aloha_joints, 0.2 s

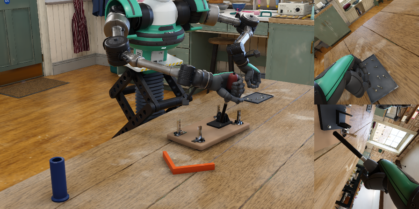R joints 74 39 -69 56 -36 43 23, 733 -167 162, 88 31 -37, -32 95 2, 0, tips 35 63 103, 20 37 69, 5 35 70, -9 30 67, -21 29 65. L joints 72 61 -87 123 48 -107 159, 414 275 43, 18 -8 -98, 6 -99 9, 0, tips 18 -40 105, 19 -54 107, 7 -44 67, -10 -42 60, -21 -40 54. Torso joints 226. Base. Camera 1634 -1264 594, -75 59 -31, 62 78 -1
[1.252, 1.061, -1.517, 2.144, 0.832, -1.861, 2.781, 0.00, 0.018, -0.040, 0.105, 0.019, -0.054, 0.107, 0.007, -0.044, 0.067, -0.010, -0.042, 0.060, -0.021, -0.040, 0.054, 1.292, 0.675, -1.202, 0.982, -0.632, 0.754, 0.407, 0.00, 0.035, 0.063, 0.103, 0.020, 0.037, 0.069, 0.005, 0.035, 0.070, -0.009, 0.030, 0.067, -0.021, 0.029, 0.065, 0.226, 0.000, 0.000, 0.000]

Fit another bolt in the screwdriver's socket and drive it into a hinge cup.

[1.248, 1.116, -1.520, 2.222, 0.739, -1.743, 2.727, 0.00, 0.018, -0.040, 0.104, 0.019, -0.053, 0.107, 0.007, -0.044, 0.067, -0.010, -0.042, 0.060, -0.022, -0.040, 0.054, 1.310, 0.689, -1.213, 1.004, -0.640, 0.751, 0.439, 0.00, 0.034, 0.065, 0.102, 0.021, 0.044, 0.056, 0.005, 0.043, 0.056, -0.011, 0.040, 0.051, -0.022, 0.039, 0.047, 0.226, 0.000, 0.000, 0.000]
